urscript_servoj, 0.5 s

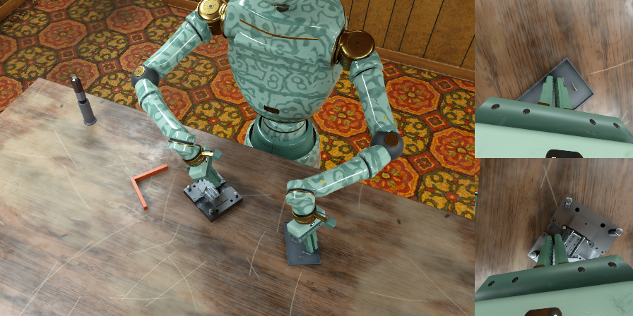R joints 79 30 -80 89 115 -84 -31, 506 -51 43, -14 44 -89, 95 32 1, 6. L joints 76 39 -77 83 87 -110 143, 594 304 18, 15 30 -94, 90 -44 0, 7. Torso joints 242. Base. Camera 1304 407 1279, -57 -27 -77, -41 91 -2
servoj([1.3718, 0.5177, -1.3986, 1.5556, 2.0148, -1.4599, -0.5417]) # right
rq_move(241) # right
servoj([1.3347, 0.6750, -1.3423, 1.4461, 1.5193, -1.9149, 2.4928]) # left
rq_move(238) # left
set_torso([0.242])
set_base([0.000, 0.000, 0.0000])

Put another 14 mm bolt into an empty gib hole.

servoj([1.3712, 0.5193, -1.3986, 1.5575, 2.0140, -1.4593, -0.5414]) # right
rq_move(255) # right
servoj([1.3338, 0.6760, -1.3419, 1.4438, 1.5181, -1.9122, 2.4888]) # left
rq_move(254) # left
set_base([0.000, 0.000, -0.0001])
